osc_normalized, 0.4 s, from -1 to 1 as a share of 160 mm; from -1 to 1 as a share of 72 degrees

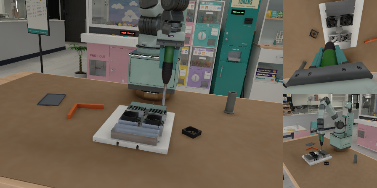R 376 93 256, 0 0 -100, 7 -100 0, 37. Camera 1210 152 428, -93 -17 -33, -20 98 7

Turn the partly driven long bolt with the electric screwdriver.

[-0.022, -0.027, -0.004, 0.001, 0.000, -0.348, 0.99]
